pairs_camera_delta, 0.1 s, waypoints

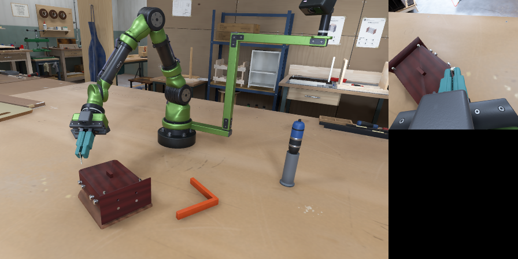R -318 66 728, 0 85 -53, -100 -1 -1, 6. Camera 450, 5 -94 -35

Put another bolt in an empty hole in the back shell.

position x=+0 y=+12 z=+1 rotation rx=-0.3 ry=-1.8 rz=+0.9 grip=-6
